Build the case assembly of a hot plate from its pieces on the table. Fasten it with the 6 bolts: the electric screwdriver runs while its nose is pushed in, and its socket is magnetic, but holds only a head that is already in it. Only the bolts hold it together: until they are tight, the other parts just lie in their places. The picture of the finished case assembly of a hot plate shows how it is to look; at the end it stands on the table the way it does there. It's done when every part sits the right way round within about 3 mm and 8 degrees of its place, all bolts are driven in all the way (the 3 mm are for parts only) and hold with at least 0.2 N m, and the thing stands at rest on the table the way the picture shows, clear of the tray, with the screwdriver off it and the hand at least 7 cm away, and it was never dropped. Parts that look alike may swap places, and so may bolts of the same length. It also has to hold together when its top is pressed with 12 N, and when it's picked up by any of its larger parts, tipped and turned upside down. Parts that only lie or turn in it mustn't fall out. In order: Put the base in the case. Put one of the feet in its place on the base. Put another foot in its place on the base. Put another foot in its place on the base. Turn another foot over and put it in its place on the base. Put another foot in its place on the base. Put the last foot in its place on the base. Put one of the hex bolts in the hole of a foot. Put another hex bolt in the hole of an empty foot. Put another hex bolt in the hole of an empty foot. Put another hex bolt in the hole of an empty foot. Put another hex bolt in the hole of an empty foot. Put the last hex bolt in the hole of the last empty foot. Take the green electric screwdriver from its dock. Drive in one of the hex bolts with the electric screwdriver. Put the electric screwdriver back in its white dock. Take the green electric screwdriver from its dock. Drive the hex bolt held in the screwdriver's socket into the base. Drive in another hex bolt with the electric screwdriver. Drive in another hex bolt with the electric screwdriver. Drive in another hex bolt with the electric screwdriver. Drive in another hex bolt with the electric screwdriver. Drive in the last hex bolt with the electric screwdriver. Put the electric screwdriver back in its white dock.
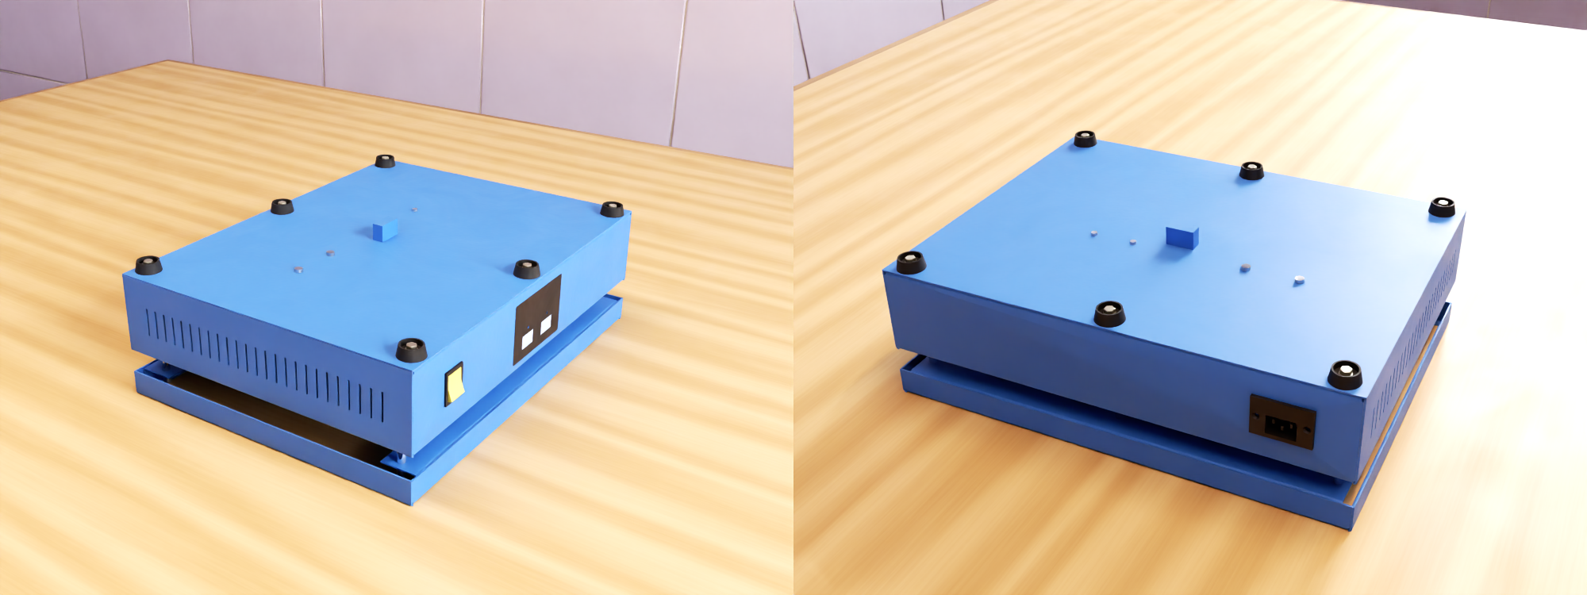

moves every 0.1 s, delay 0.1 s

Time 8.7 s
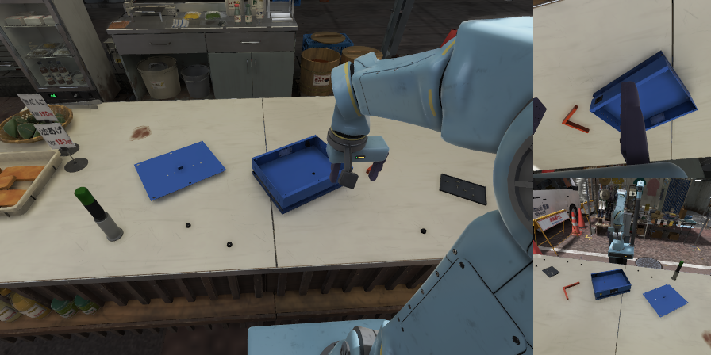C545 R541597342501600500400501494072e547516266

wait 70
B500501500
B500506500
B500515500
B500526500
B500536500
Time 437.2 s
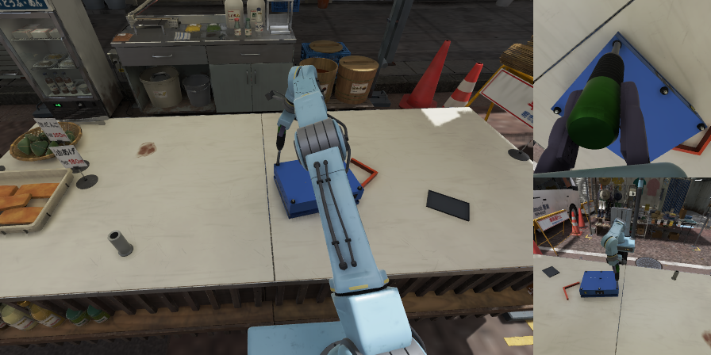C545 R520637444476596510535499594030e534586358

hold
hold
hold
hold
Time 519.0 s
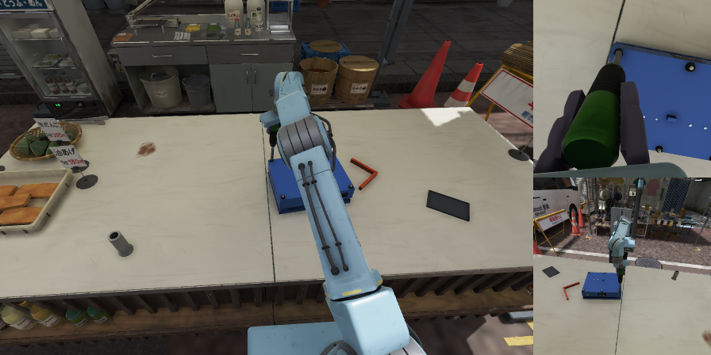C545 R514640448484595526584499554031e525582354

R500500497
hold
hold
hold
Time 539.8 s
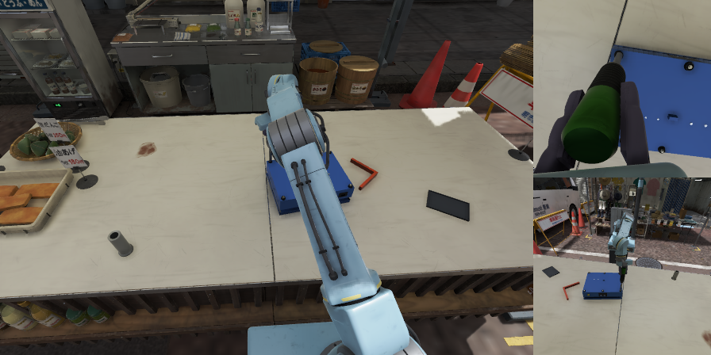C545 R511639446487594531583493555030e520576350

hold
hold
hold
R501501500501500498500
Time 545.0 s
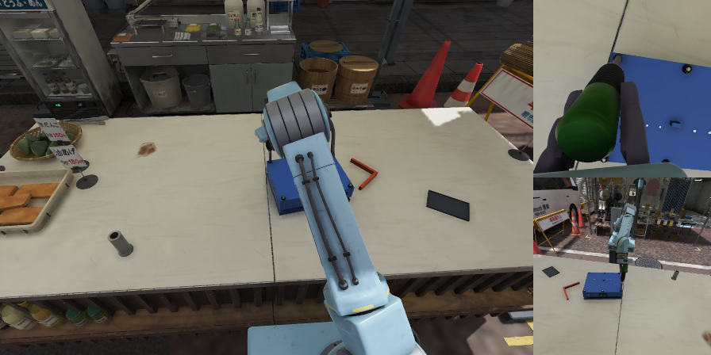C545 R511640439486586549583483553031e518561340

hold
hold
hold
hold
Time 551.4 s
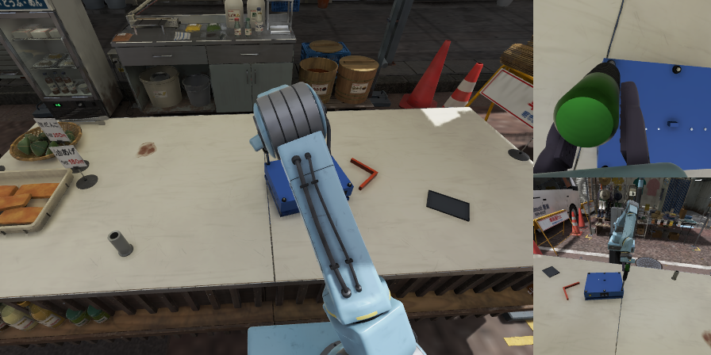C545 R508640434493578562582469548032e514555334

R501498499499501499500
R500496499
R500495497
R501494497
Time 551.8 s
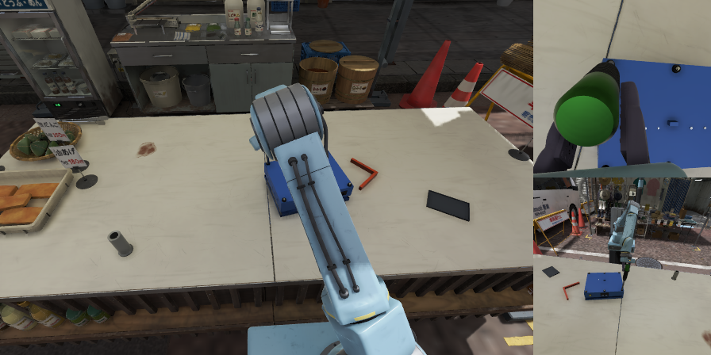C545 R508640434494579561583470548032e512556334

R501493497
R501493498
R501493499502500500500
hold
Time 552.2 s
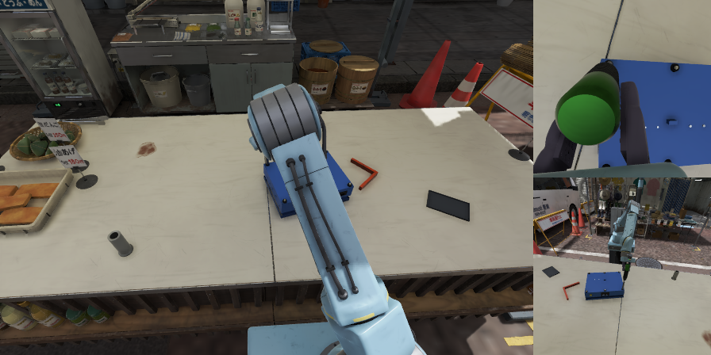C545 R508639433494580560582470548032e512555333

hold
hold
R501494499
hold
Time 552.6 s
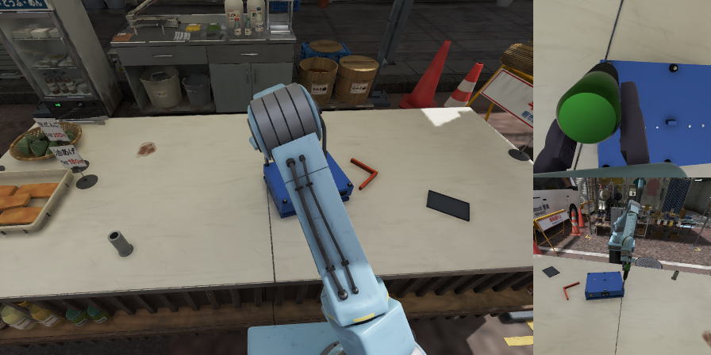C545 R508639433494579561582470548032e512555333

hold
hold
hold
hold
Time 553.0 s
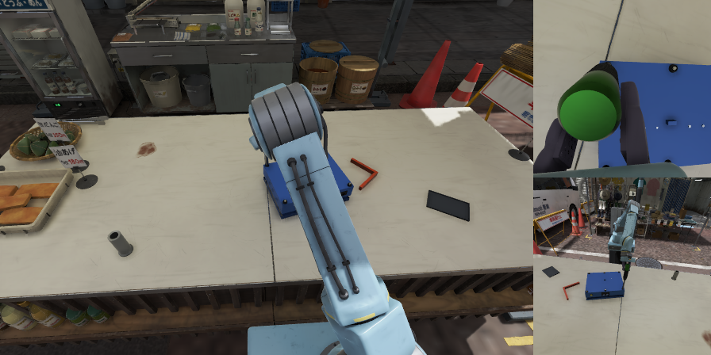C545 R508639433494579561582470548032e513555333

hold
hold
hold
hold
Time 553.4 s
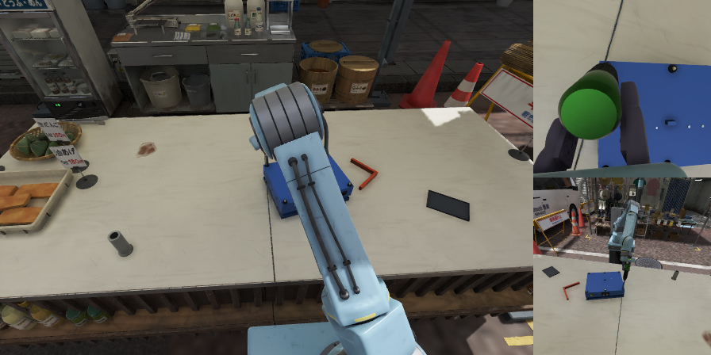C545 R508639433493579561582470548032e513555333

R500495500
hold
hold
hold
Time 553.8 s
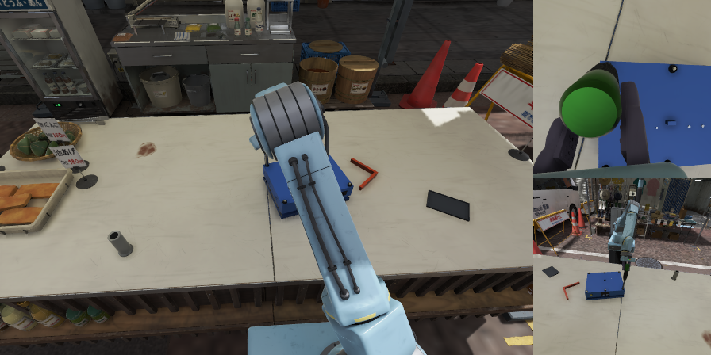C545 R508639433493579561582470548032e513555333

hold
hold
hold
hold
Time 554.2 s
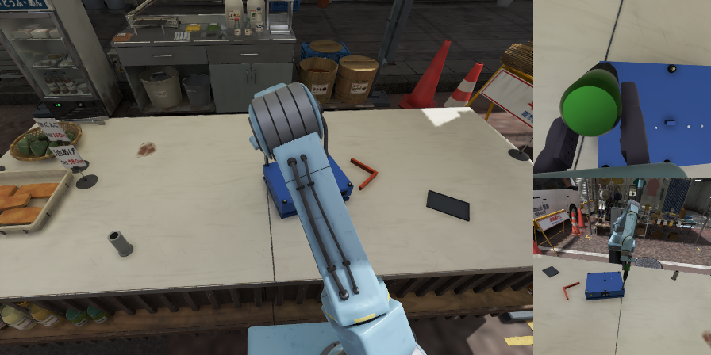C545 R508639433494579561582469548032e512555333

hold
hold
hold
hold
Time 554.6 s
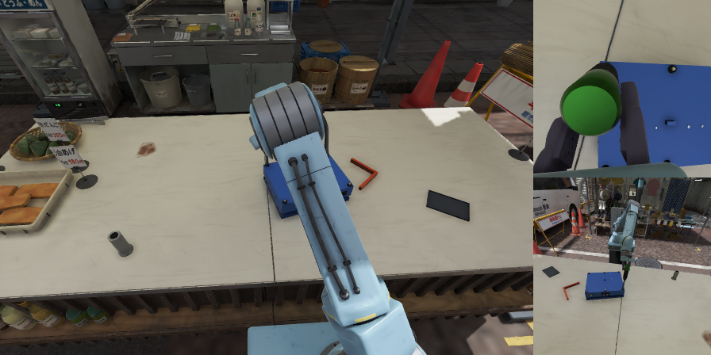C545 R508638433494579561582470548032e512555333

hold
hold
hold
hold
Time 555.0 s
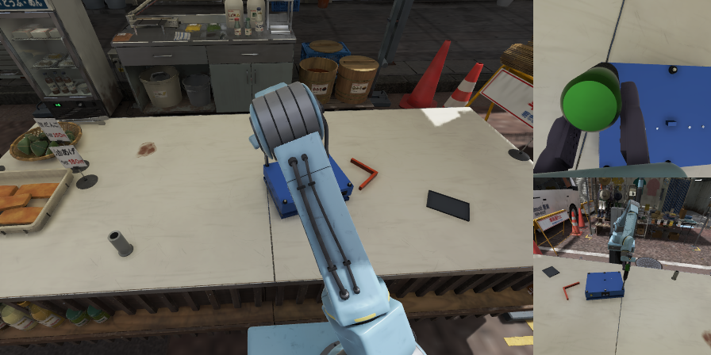C545 R507638434493579561583470548031e513555333

hold
hold
hold
hold
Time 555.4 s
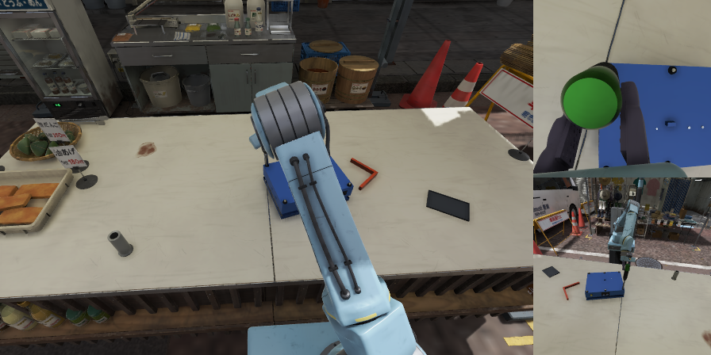C545 R508638434493579561583470548031e513555333

hold
hold
hold
hold
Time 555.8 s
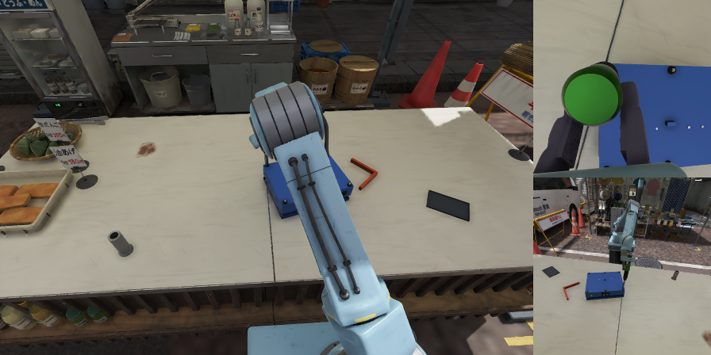C545 R507638434493579561583470548030e513555333

hold
hold
hold
hold
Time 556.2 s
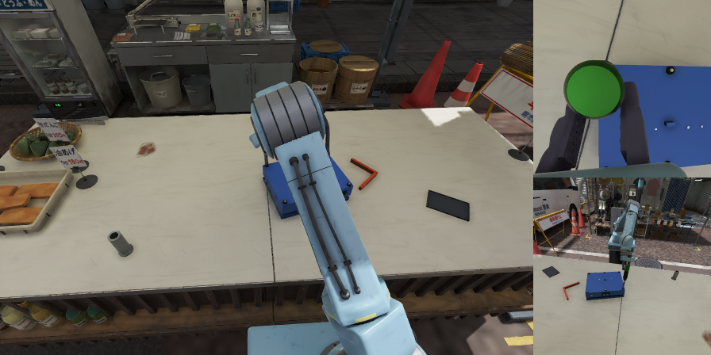C545 R508638434493578562583470547028e513555333

hold
hold
hold
R499502499
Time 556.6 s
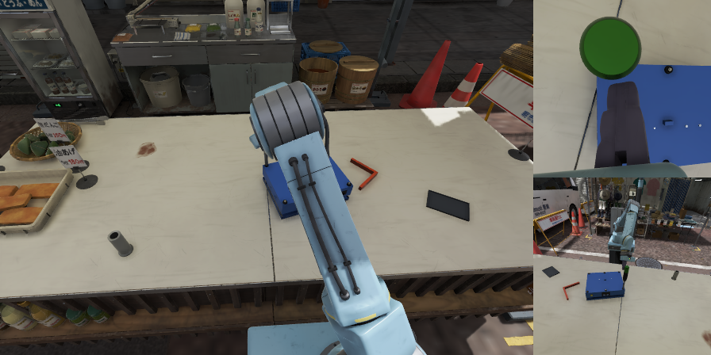C545 R508638434494578562583469547000e513554333

hold
hold
hold
hold
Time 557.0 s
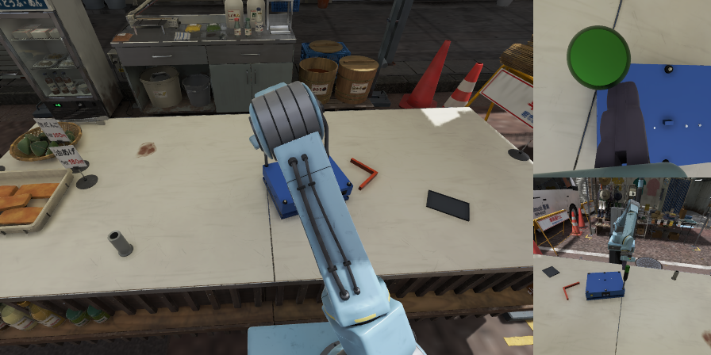C545 R508638434494578562582469547000e513554333

hold
hold
hold
hold
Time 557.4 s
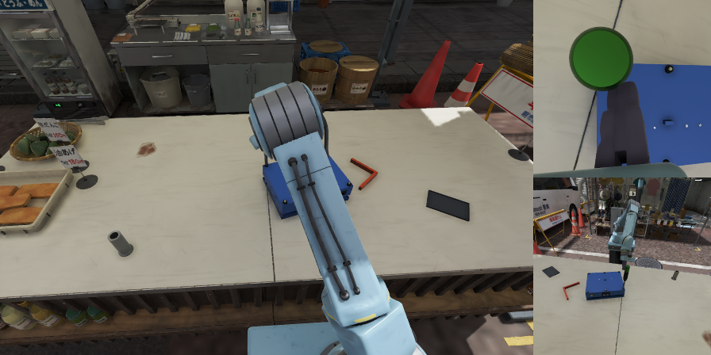C545 R508638433494578562582469547000e513554333

hold
hold
hold
hold
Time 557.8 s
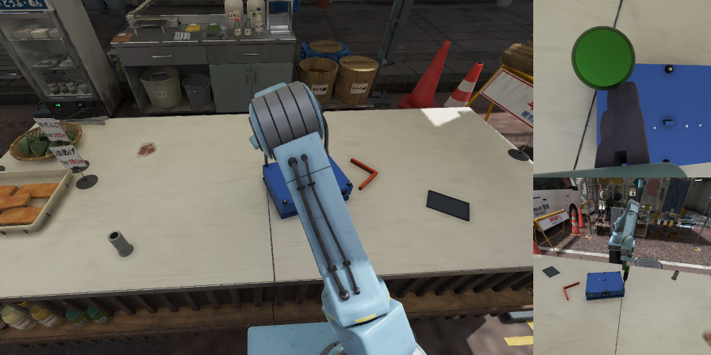C545 R508638433494578562582469547000e513554333

hold
hold
hold
hold
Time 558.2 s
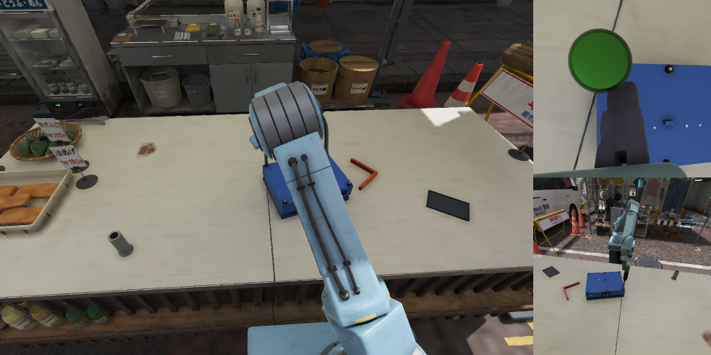C545 R508638433494578562582469547000e513554333

hold
hold
hold
hold
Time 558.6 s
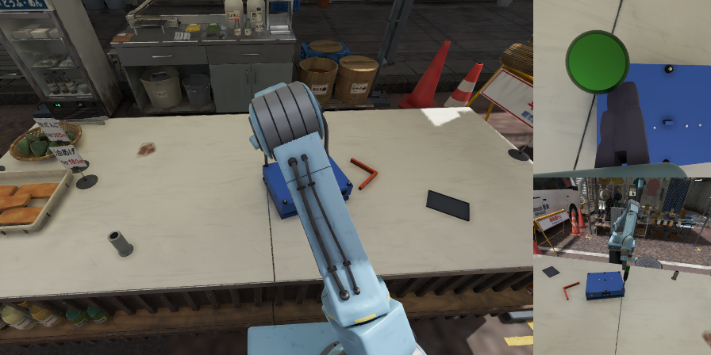C545 R508638433494578562582469547000e513554333

hold
hold
hold
hold
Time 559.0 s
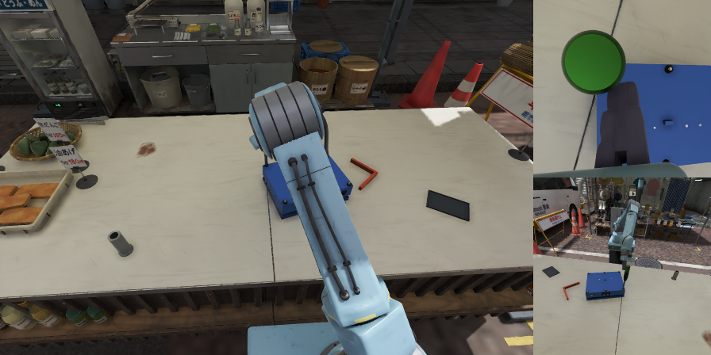C545 R508638433494578562582469547000e513554333

hold
hold
hold
hold
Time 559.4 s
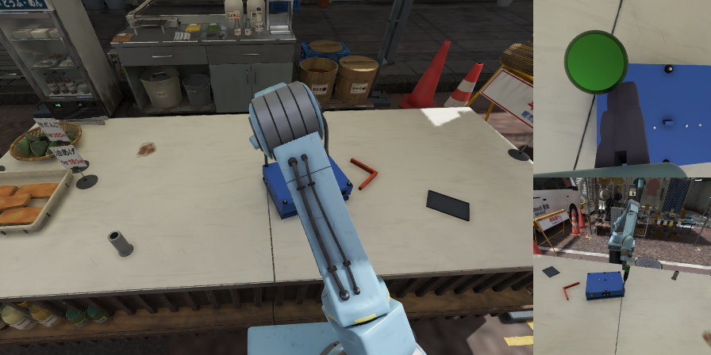C545 R508638433494578562582469547000e513554333

hold
hold
hold
hold
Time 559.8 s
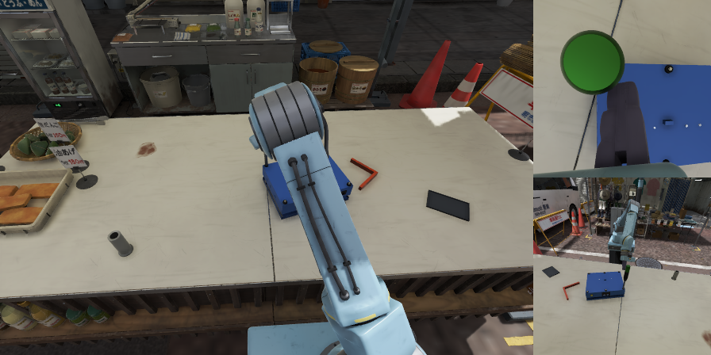C545 R508638433494578562582469547000e513554333

hold
hold
hold
hold
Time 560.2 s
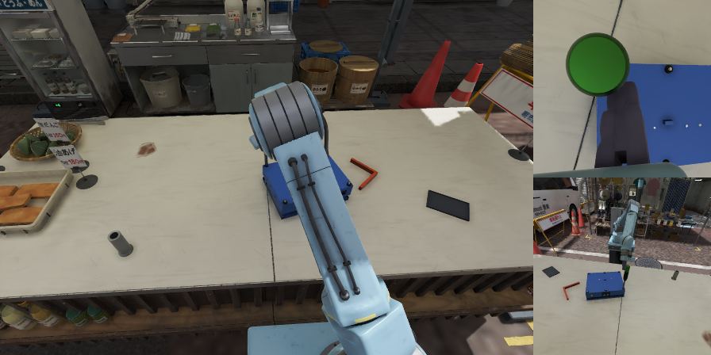C545 R508638433494578562582469547000e513554333

hold
hold
hold
hold
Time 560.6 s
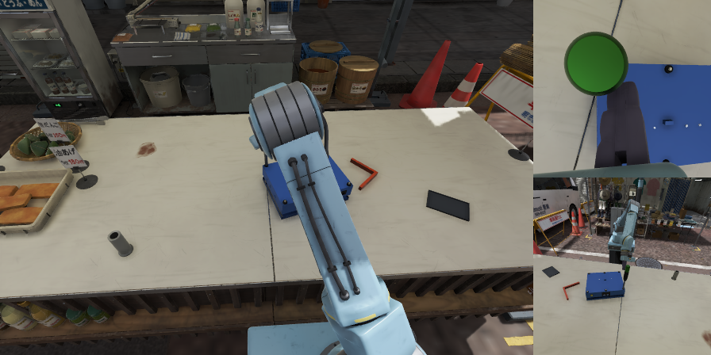C545 R508638433494578562582469547000e513554333

hold
hold
hold
hold
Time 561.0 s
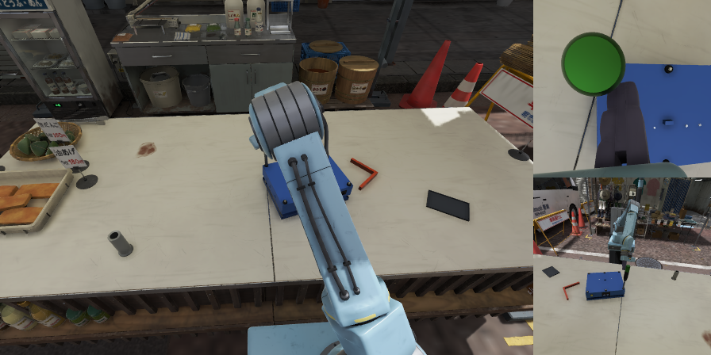C545 R508638433494578562582469547000e513554333

hold
hold
hold
hold
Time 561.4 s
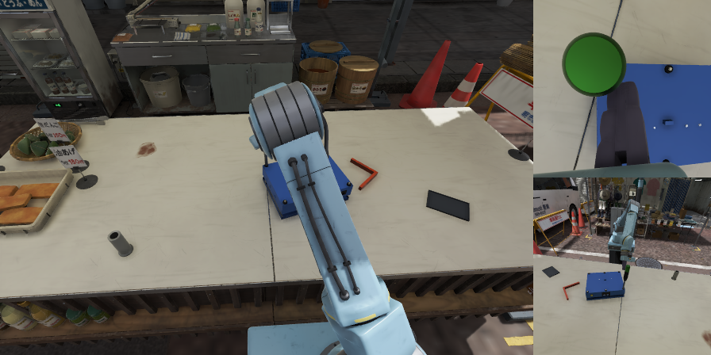C545 R508638433494578562582469547000e513554333

hold
hold
hold
hold
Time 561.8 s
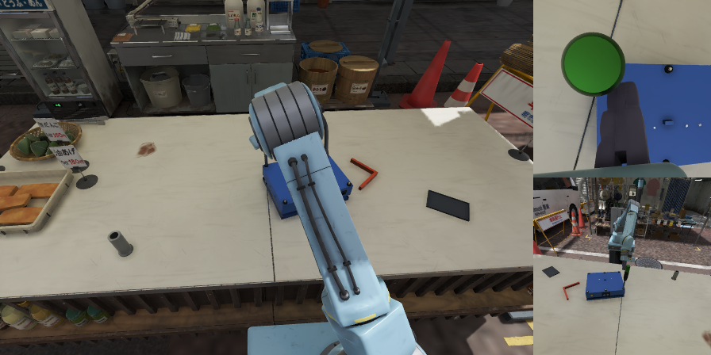C545 R508638433494578562582469547000e513554333

hold
hold
hold
hold
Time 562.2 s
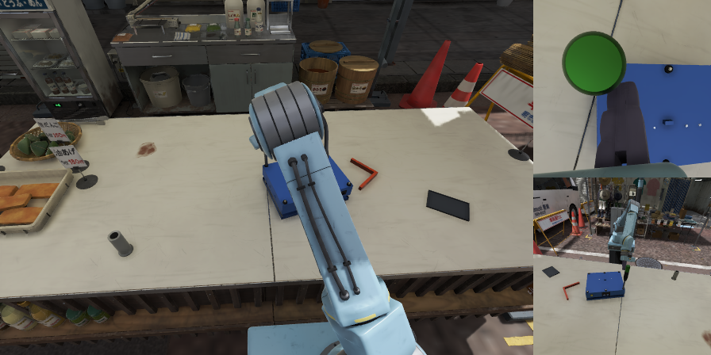C545 R508638433494578562582469547000e513554333

hold
hold
hold
hold
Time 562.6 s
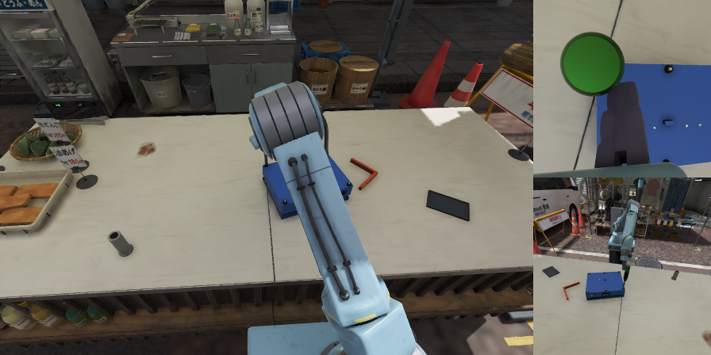C545 R508638433494578562582469547000e513554333

hold
hold
hold
hold
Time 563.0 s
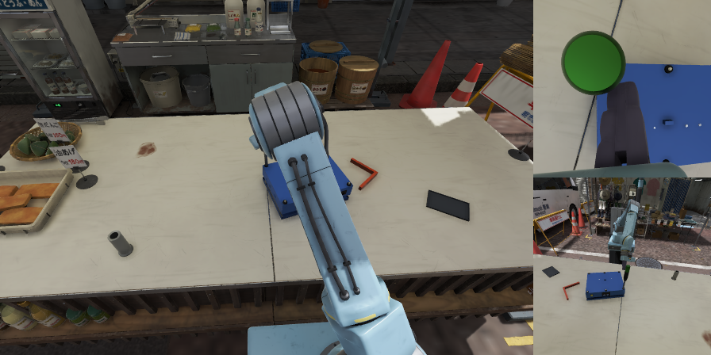C545 R508638433494578562582469547000e513554333

hold
hold
hold
hold
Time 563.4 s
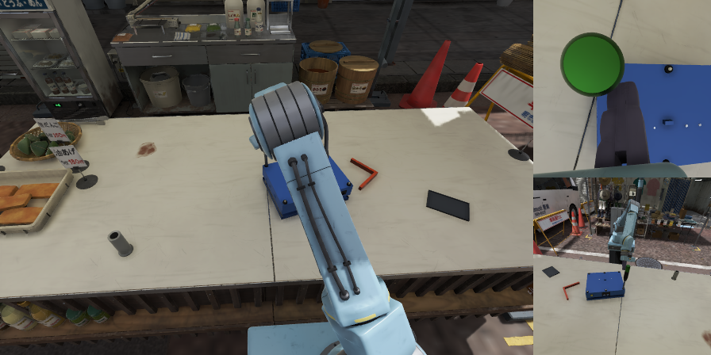C545 R508638433494578562582469547000e513554333

hold
hold
hold
hold
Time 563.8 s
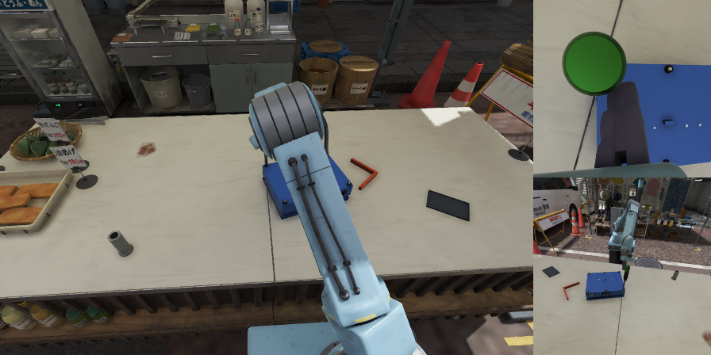C545 R508638433494578562582469547000e513554333

hold
hold
hold
hold
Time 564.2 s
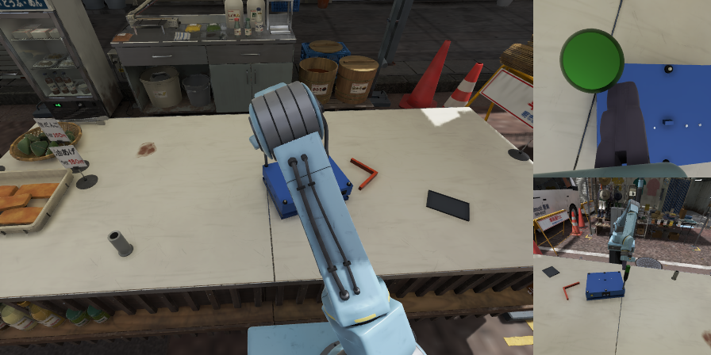C545 R508638433494578562582469547000e513554333

hold
hold
hold
hold
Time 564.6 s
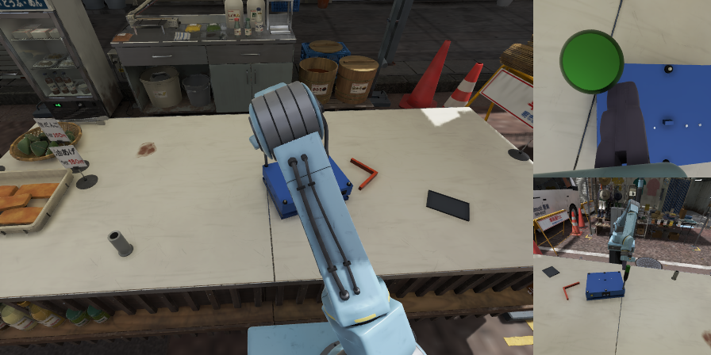C545 R508638433494578562582469547000e513554333

hold
hold
hold
hold
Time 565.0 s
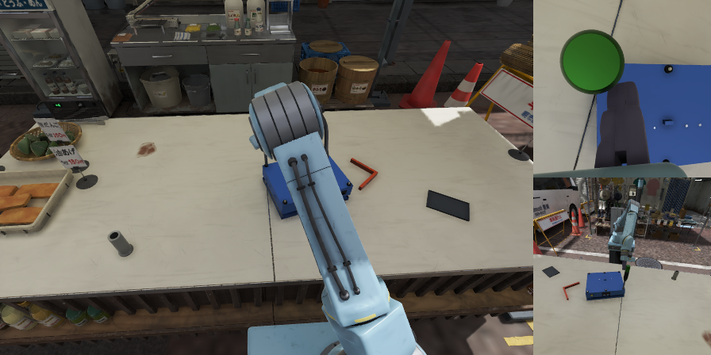C545 R508638433494578562582469547000e513554333

hold
hold
hold
hold
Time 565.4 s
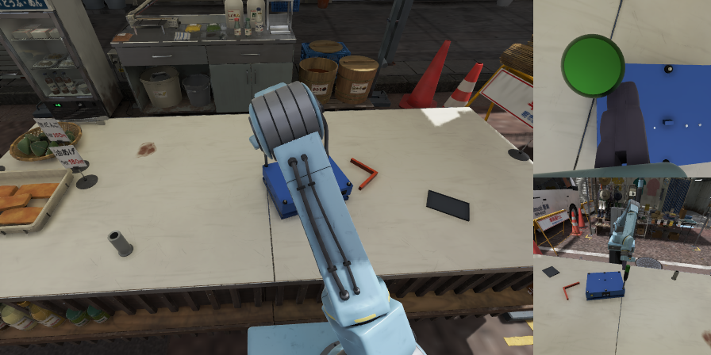C545 R508638433494578562582469547000e513554333

hold
hold
R500500500500500500540
R501499498500500500540
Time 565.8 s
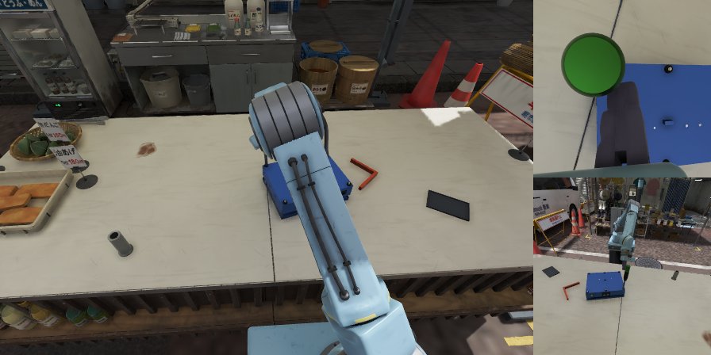C545 R508638433494578562582469547000e513554333

R502498496500500500540
R501499497500500500540
R500500499500500500526
hold
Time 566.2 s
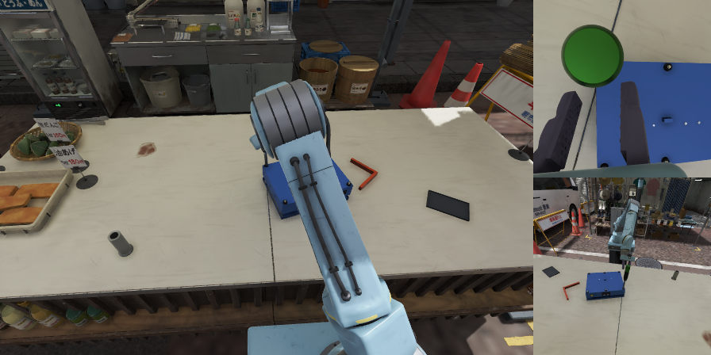C545 R508638432494578562582469547051e513553332

hold
hold
hold
hold
